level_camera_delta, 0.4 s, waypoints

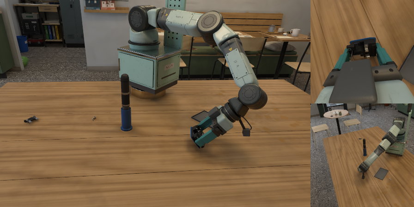R 173 465 674, -66 74 9, 14 0 99, 77. Camera 508, 1 45 89, 100 -3 0

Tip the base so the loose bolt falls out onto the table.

R500497500500500500490
